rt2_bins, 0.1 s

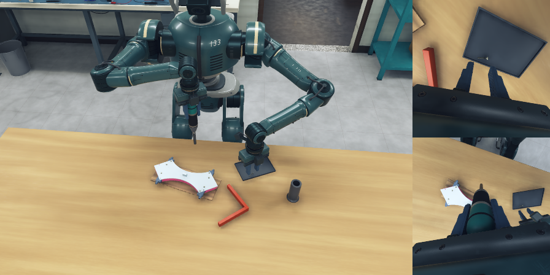R 332 -9 262, -1 0 -100, -48 88 0, 36. L 413 234 51, 0 0 -100, -57 82 1, 30. Base. Camera 1281 192 1123, -69 -11 -72, -12 99 -4

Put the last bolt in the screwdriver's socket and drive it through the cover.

0 128 128 128 128 128 128 195 128 128 128 128 128 128 186 128 128 128
